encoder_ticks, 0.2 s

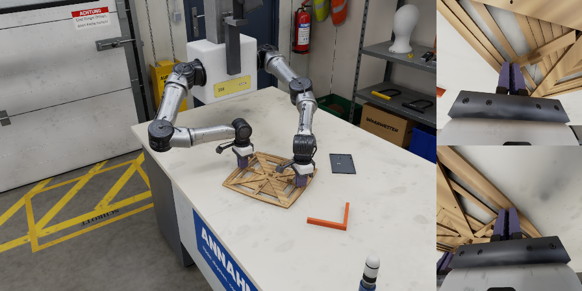R joints 67 43 -87 121 -111 87 -7, 410 -159 25, 0 0 -100, -100 8 0, 5. L joints 82 -7 -106 37 97 -75 -63, 652 -40 25, 0 0 -100, -95 30 0, 5. Torso joints 239. Base. Camera 1524 -851 896, -77 40 -51, 49 87 -6
2808,2541,1059,3424,780,3041,1963,5,2983,1968,846,2468,3153,1194,1326,5,239,0,0,2048

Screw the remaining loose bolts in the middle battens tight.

2764,2532,1092,3415,755,3061,2260,0,2987,1972,854,2472,3148,1187,1007,6,234,0,0,2048
